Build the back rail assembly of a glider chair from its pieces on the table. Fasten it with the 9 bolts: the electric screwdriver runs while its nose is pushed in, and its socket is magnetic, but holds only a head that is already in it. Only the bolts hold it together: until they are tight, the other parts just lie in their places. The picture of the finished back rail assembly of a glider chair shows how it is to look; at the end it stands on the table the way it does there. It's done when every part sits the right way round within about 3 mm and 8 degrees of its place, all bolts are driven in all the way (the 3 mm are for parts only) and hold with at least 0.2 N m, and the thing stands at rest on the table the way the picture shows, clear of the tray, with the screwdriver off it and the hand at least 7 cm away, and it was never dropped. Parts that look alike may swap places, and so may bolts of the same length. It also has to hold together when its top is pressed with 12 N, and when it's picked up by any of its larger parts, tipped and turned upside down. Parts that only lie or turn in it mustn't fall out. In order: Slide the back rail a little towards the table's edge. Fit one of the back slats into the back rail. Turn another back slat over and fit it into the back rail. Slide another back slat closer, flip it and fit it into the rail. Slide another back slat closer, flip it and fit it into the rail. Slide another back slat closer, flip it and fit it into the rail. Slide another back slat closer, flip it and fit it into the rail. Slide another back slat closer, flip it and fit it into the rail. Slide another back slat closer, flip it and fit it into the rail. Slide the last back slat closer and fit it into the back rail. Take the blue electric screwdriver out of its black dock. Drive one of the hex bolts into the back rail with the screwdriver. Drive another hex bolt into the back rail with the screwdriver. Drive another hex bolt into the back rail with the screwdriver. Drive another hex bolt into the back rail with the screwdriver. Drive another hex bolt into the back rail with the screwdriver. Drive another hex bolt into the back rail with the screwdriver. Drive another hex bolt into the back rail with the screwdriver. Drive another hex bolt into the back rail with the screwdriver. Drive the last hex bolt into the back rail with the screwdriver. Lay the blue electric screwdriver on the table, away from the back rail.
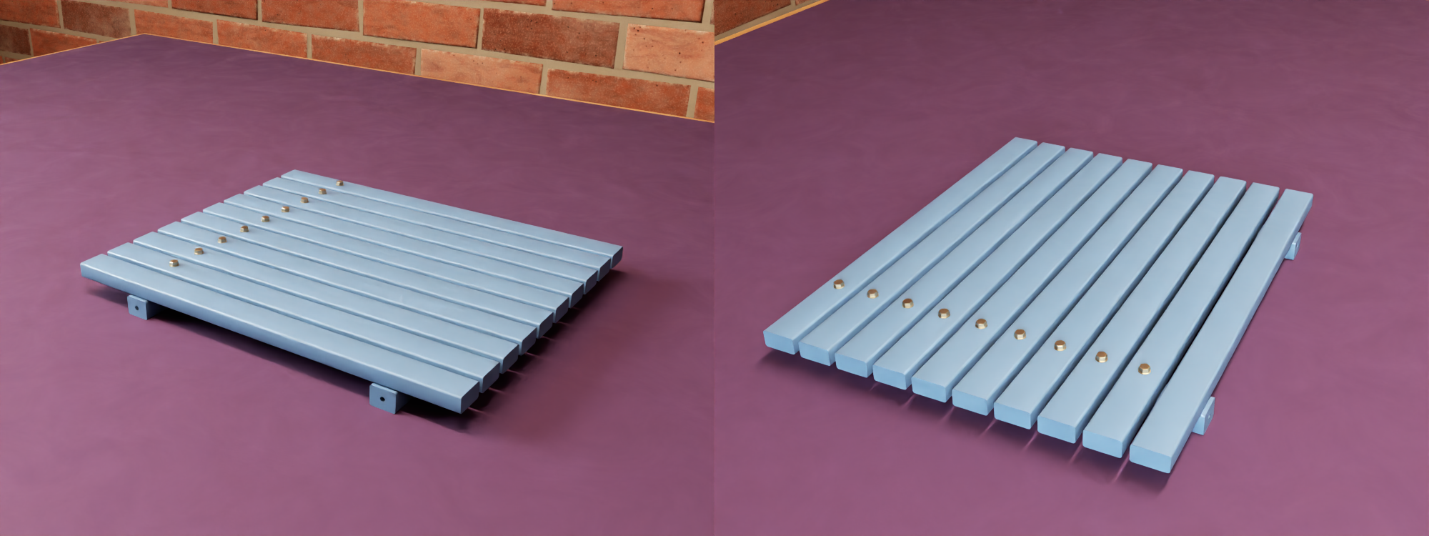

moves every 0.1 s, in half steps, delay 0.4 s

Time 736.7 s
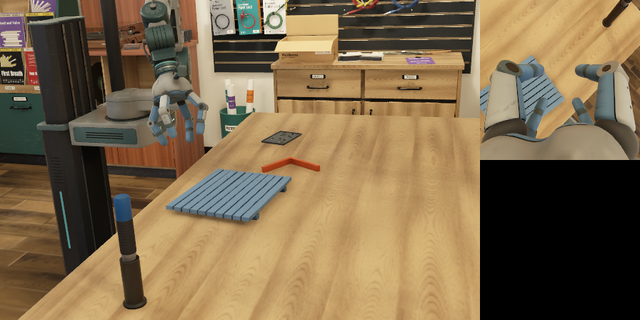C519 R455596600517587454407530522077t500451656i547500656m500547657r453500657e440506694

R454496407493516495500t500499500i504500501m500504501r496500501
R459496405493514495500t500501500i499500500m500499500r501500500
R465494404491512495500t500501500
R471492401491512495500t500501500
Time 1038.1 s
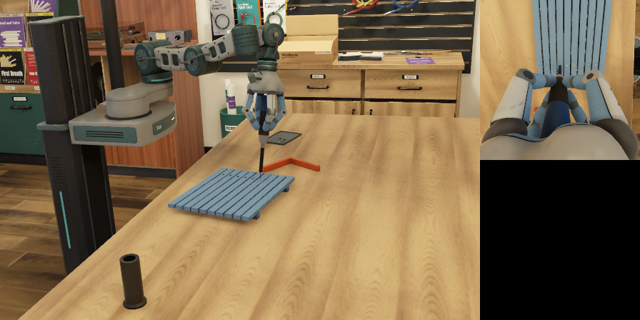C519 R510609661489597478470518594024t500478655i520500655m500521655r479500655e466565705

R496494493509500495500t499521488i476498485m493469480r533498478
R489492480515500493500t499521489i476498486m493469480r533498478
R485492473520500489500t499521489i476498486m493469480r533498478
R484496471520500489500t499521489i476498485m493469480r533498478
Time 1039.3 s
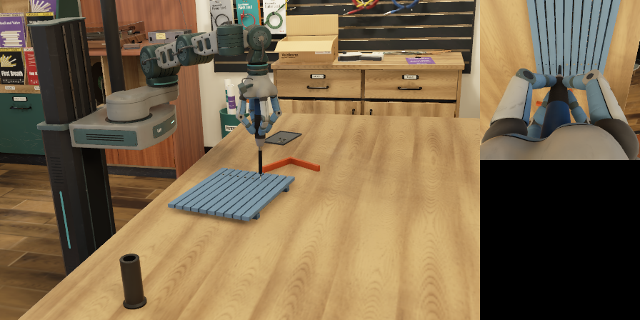C519 R507610654499600497471502596024t500478655i519500655m500521655r479500655e460555696

Rt499521488i476498485m493469480r533498478
R500506500t499521489i476498485m493469480r533498478
R500502500t499521488i476498485m493469480r533498478
R500494500t499521488i476498485m493469480r532498478
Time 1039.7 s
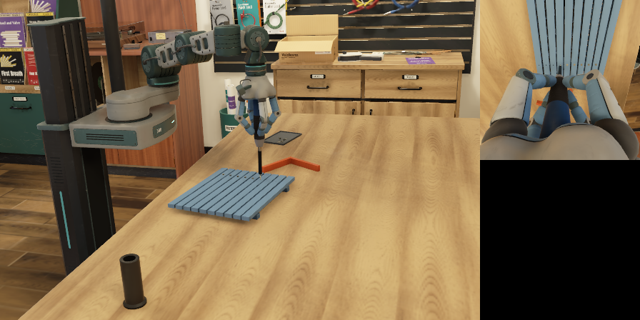C519 R506610653500600499471501596024t500478655i520500655m500521655r479500655e460554695

R502490506496500501500t499521488i476498485m493469480r532498478
R506490513492500502500t499521489i476498485m493469480r533498477
R511492522489500506500t499521489i476498485m493469480r534498477
R515494527486500509500t499521488i476498485m493469480r533498477
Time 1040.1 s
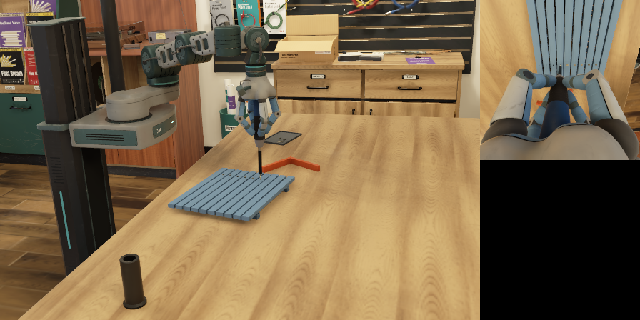C519 R506610653500600499471501596024t500478655i520500655m500521655r479500655e460554695

R516496529484500509500t499521489i476498485m493469480r533498478
R516496529483500507500t499521489i476498485m493469480r533498478
R512496524485500507500t499521488i476498485m493469480r533498477
R509496520487500506500t499521488i476498485m493469480r533498477
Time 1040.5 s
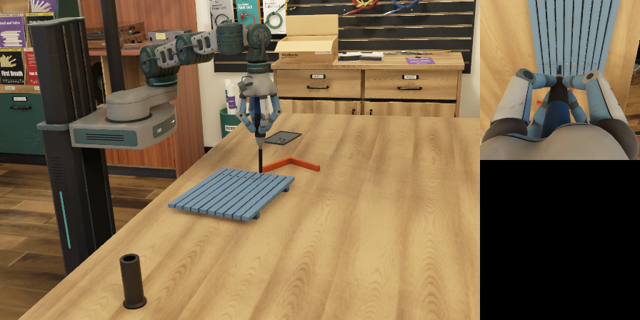C519 R507608655498600494471505596024t500478655i520500655m500521655r479500655e461555698

R507496515491500505500t499521488i476498485m493469480r533498477
R506498511495500504500t499521489i476498485m493469480r533498478
R504498505497500503500t499521489i476498485m493469480r533498478
R501498504t499521489i476498485m493469480r533498478
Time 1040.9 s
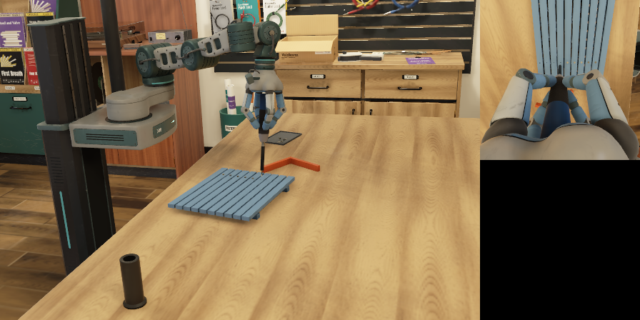C519 R510608661492598483470514595024t500478655i520500655m500521655r479500655e464561704

R501496502t499521488i476498485m493469480r533498477
Rt499521488i476498485m493469480r533498477
R500498500t499521489i476498486m493469480r533498478
Rt499521489i476498485m493469480r533498478
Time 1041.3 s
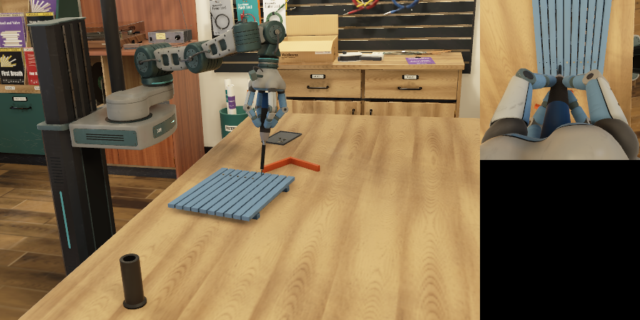C519 R511608663489597478470517594024t500478655i520500655m500521655r479500655e466563706

Rt499521489i476498485m493469480r533498478
Rt499521488i476498485m493469480r533498477
Rt499521488i476498485m493469480r533498477
Rt499521489i476498486m493469480r533498478
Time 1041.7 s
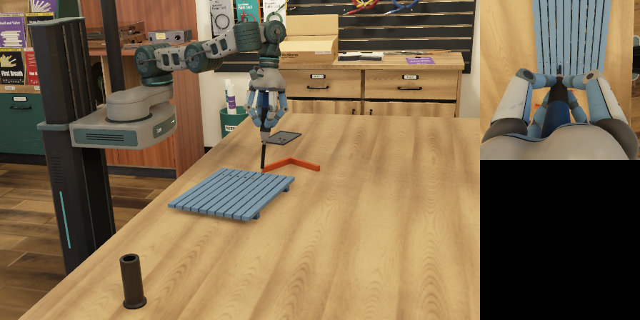C519 R511607663489597478470517594024t500478655i520500655m500521655r479500655e466563706

Rt499521489i476498485m493469480r533498478
Rt499521489i476498485m493469480r533498478
Rt499521488i476498485m493469480r533498477
R499500498t499521488i476498485m493469480r533498477
R498504494t499521489i476498486m493469480r533498478
R495508491t499521489i476498485m493469480r533498478
R495508491t499521489i476498485m493469480r533498478
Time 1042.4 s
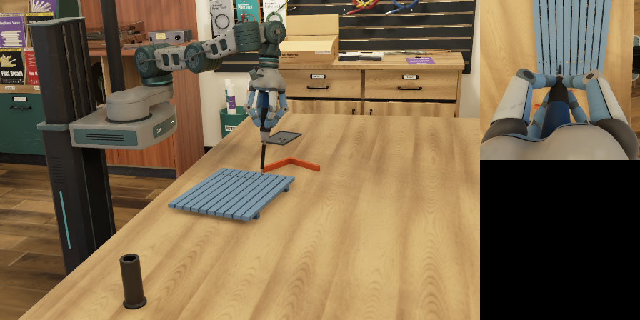C519 R511607663489597478470517594024t500478655i520500655m500521655r479500655e466563706

R496506493t499521488i476498485m493469480r533498477
R499506498t499521488i476498485m493469480r533498477
R500504500t499521489i476498486m493469480r533498478
R501504502t499521489i476498485m493469480r533498478
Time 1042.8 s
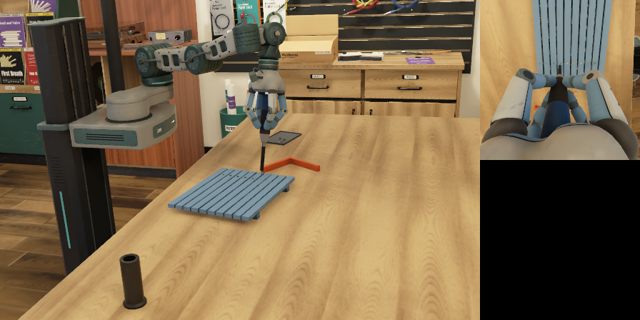C519 R511609662489597478470518594024t500478655i520500655m500521655r479500655e466564705

Rt499521489i476498485m493469480r533498478
R501500504t499521488i476498485m493469480r533498477
R500498500502500499500t499521489i476498485m493469480r533498477
R496496493507500496500t499521489i476498485m493469480r533498477
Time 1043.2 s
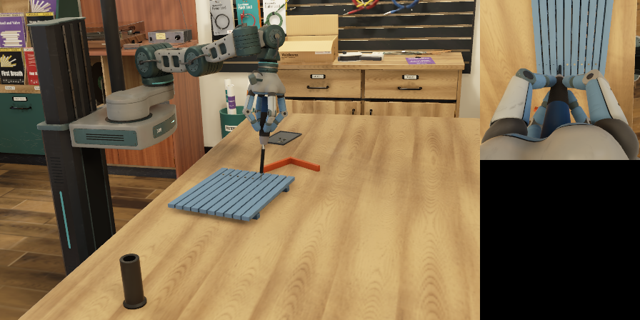C519 R511610661489597478470517594024t500478655i520500655m500521655r479500655e466565705

R490494482515500493500t499521489i476498485m493469480r533498477
R485492473520500489500t499521489i476498485m493469480r534498477
R484494471520500489500t499521489i476498485m493469480r533498477
R486496475516500491500t499521489i476498486m493469480r533498478
